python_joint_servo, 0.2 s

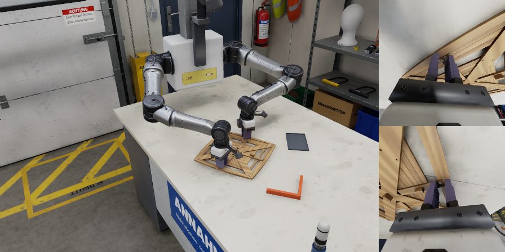R joints 78 21 -91 72 -99 81 -161, 618 -108 29, 0 0 -100, 54 -84 0, 17. L joints 77 33 -96 111 75 -82 160, 453 104 29, 0 0 -100, 99 -15 0, 17. Torso joints 233. Base. Camera 1651 -568 896, -82 26 -51, 33 94 -6
right.servo_j([1.363, 0.367, -1.593, 1.248, -1.724, 1.421, -2.812])
right.gripper.move(0.017)
left.servo_j([1.347, 0.581, -1.670, 1.929, 1.318, -1.430, 2.791])
left.gripper.move(0.017)
torso.move(0.233)
base.move(0.000, 0.000, 0.000)

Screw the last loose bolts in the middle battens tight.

right.servo_j([1.364, 0.367, -1.594, 1.248, -1.724, 1.421, -2.829])
right.gripper.move(0.006)
left.servo_j([1.352, 0.581, -1.670, 1.931, 1.322, -1.431, 2.748])
left.gripper.move(0.020)
